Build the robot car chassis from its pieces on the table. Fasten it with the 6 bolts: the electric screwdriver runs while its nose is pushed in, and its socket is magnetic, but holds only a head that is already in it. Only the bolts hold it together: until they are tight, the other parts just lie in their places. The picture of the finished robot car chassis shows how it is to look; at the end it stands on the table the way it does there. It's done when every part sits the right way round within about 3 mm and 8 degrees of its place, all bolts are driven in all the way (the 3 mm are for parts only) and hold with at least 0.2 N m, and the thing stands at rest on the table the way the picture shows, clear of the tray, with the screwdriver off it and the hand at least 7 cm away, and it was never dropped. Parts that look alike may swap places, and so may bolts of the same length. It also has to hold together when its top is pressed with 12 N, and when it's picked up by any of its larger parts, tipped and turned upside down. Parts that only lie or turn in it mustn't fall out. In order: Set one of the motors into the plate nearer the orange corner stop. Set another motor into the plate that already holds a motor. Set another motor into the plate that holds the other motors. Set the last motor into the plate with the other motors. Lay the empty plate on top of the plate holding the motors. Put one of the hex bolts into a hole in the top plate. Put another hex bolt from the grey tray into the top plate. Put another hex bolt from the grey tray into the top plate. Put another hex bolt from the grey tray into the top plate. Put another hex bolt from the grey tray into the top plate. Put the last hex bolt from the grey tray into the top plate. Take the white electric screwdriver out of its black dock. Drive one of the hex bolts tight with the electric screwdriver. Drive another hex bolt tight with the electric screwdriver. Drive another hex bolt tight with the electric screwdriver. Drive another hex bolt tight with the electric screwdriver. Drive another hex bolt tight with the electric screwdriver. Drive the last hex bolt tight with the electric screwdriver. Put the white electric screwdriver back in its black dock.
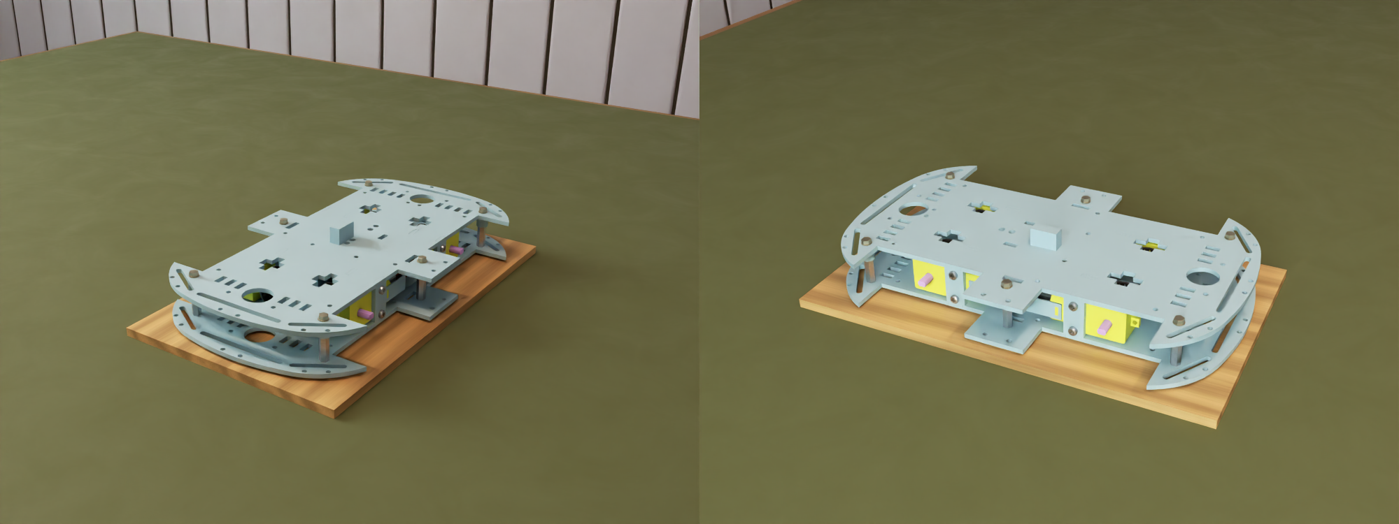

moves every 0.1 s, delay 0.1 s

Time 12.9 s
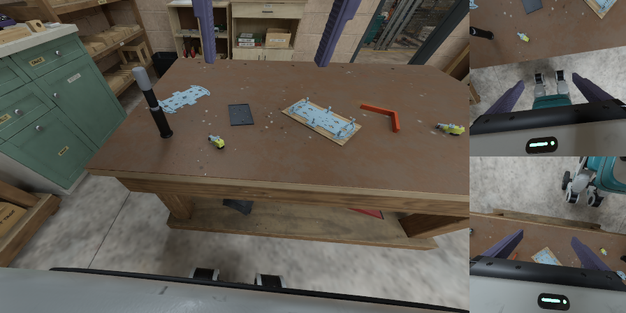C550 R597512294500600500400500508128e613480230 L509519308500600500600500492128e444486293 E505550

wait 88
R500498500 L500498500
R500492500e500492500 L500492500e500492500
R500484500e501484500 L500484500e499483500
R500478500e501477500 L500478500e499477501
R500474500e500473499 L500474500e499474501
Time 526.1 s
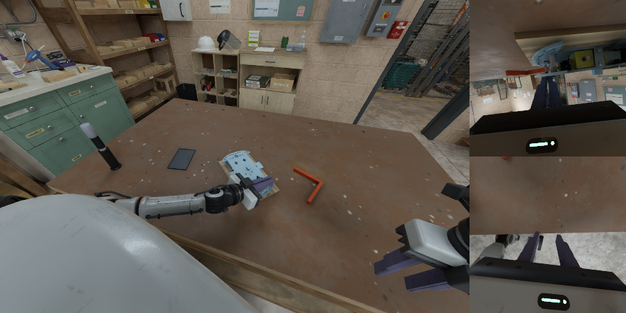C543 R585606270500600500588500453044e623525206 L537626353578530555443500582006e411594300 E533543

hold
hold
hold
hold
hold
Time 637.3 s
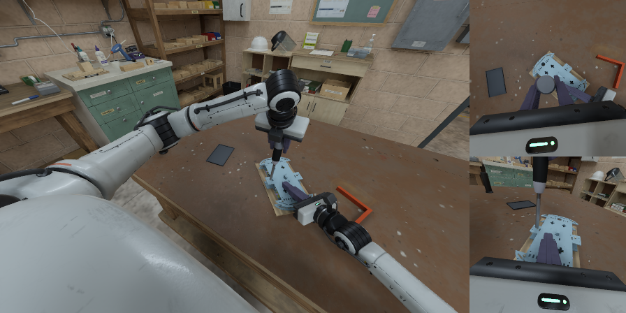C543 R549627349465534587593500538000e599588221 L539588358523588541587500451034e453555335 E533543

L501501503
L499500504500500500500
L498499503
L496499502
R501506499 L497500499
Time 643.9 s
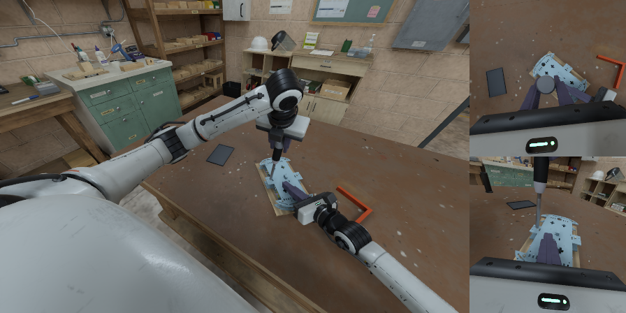C543 R549627349465534587593500538000e599588221 L538588359522589540587500451034e457564332 E533543

L500500500
L500502500
L500503501
L499503501
hold
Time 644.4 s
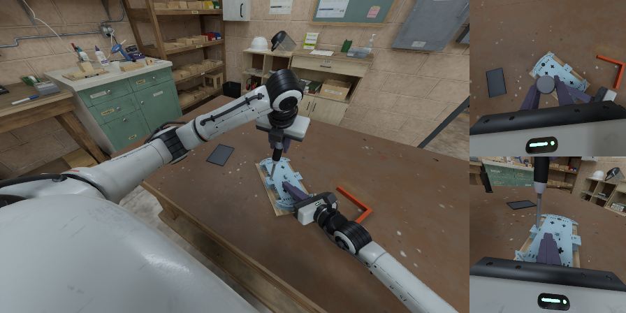C543 R549627349465534587593500538000e599588221 L538588359523589541587500451034e457564332 E533543

L499502499
L500501499
L501501499
L502501500
L502501501
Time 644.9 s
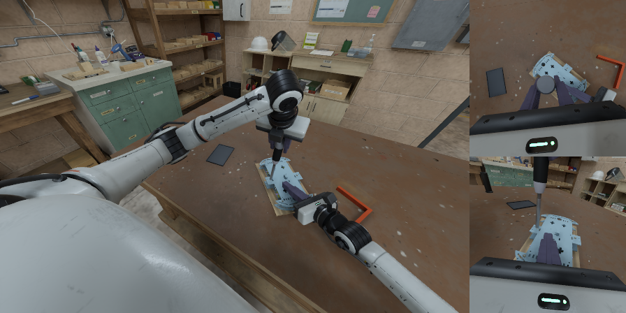C543 R549627349465534587593500538000e599588221 L539588359522588541587501451034e457564332 E533543

L502500502
L501500503
L499500503
L497498502
L497498500
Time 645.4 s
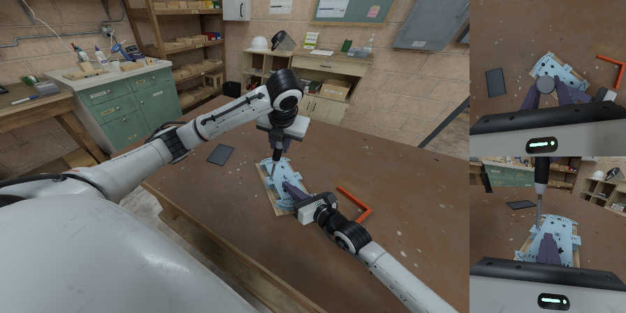C543 R549627349465534587593500538000e599588221 L538588359523589540587499451034e457564332 E533543

L498500498
L499500498
L500500498
L502500498
L504501499
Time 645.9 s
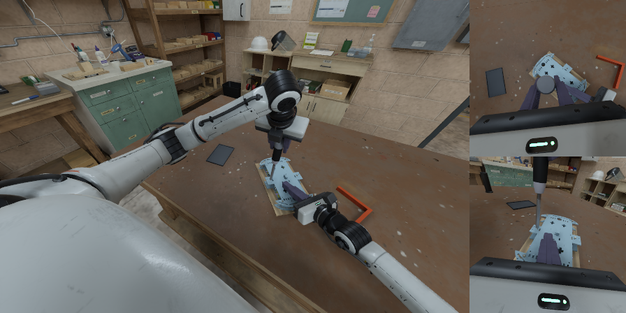C543 R549627349465534587593500538000e599588221 L538588358523588541587500451034e456564332 E533543

L503500501
L500499501
L498499501
hold
hold
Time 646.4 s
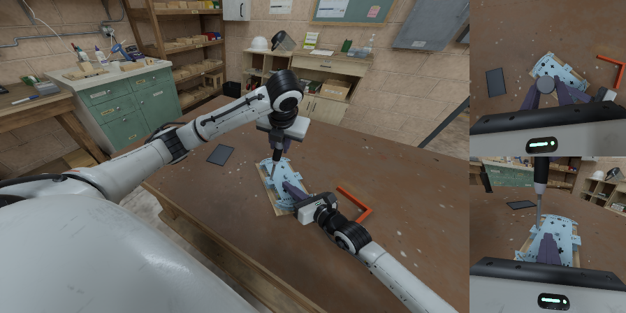C543 R549627349465534587593500538000e599588221 L539588359523589541587500451034e457564332 E533543

hold
hold
Le517528485
hold
hold
hold
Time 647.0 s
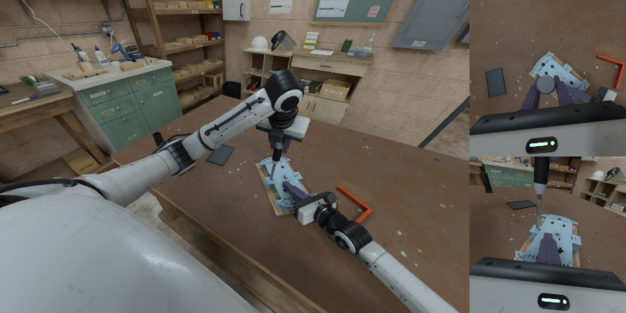C543 R549626349465534587593500538000e599588221 L538588359523588541587500451034e461571328 E533543

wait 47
L500500500
L500502500
L500505500
L500506501
L500507501
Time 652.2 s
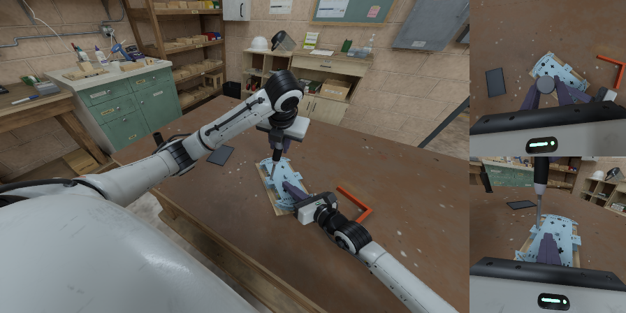C543 R549626349465534587593500538000e599588221 L539589359523588541587500451034e461571328 E533543

hold
hold
hold
hold
hold
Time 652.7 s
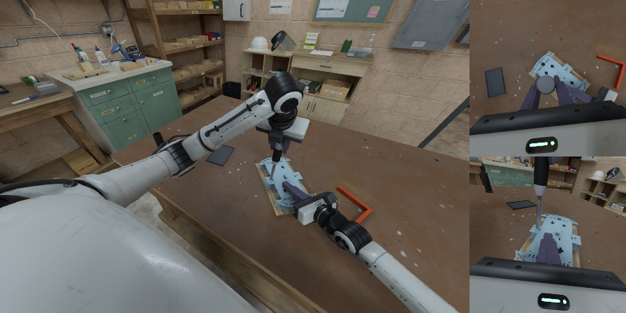C543 R549626349465534587593500538000e599588221 L539589359523588541587500451034e461572328 E533543

hold
hold
hold
L500505501
hold
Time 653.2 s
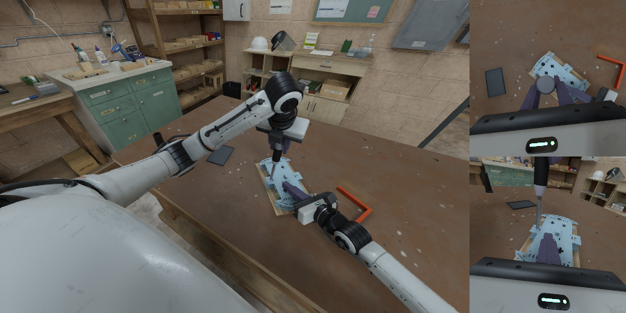C543 R549626349465534587593500538000e599588221 L539589359523589541587500451034e461572328 E533543

hold
L500505500
hold
L500505501
L500505501
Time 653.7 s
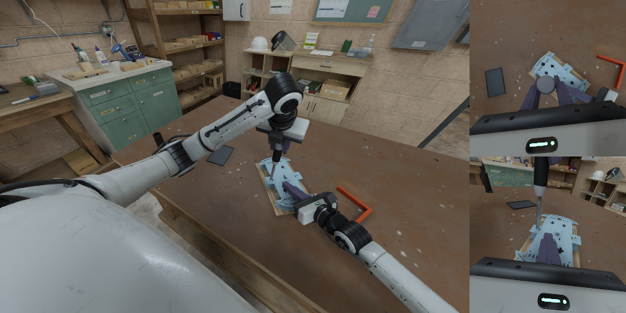C543 R549626349465534587593500538000e599588221 L539589359523588541587500451034e461572328 E533543

L500505501
hold
L500506501
hold
hold
